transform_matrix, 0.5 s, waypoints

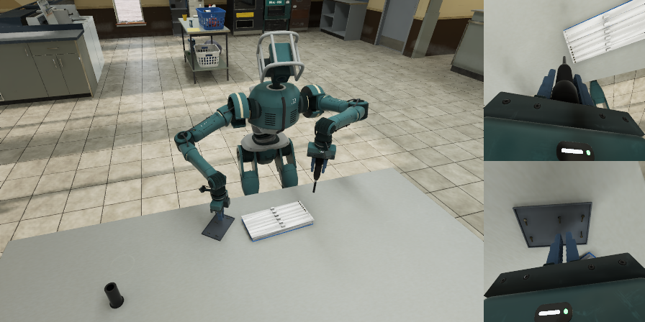R 450 -406 48, 1 3 -100, -86 52 1, 8. L 501 20 265, 0 0 -100, -50 -87 0, 35. Base. Camera 1366 -572 999, -79 23 -57, 28 96 0
right matrix: -0.518 -0.856 0.007 0.450 -0.855 0.517 0.035 -0.406 -0.034 0.012 -0.999 0.048; gripper: 0.008
left matrix: 0.865 -0.501 -0.001 0.501 -0.501 -0.865 0.003 0.020 -0.002 -0.002 -1.000 0.265; gripper: 0.035
base: 0.000 0.000 0.000

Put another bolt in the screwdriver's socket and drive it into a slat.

right matrix: -0.686 -0.727 0.001 0.446 -0.727 0.686 0.000 -0.422 -0.001 -0.001 -1.000 0.047; gripper: 0.009
left matrix: 0.865 -0.501 -0.002 0.500 -0.501 -0.865 0.003 0.020 -0.003 -0.002 -1.000 0.266; gripper: 0.000
